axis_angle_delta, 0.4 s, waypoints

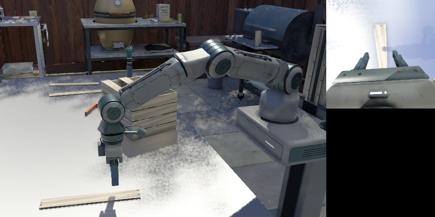R 734 139 84, -1 0 -100, 10 100 0, 70. Base. Camera 849 1012 662, -27 -89 -37, -96 29 2

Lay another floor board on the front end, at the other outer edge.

position: 0.1 0.3 -1.6; rotation: 0.53 -0.83 0.14 0.3
base: 0.0 0.0 0.0
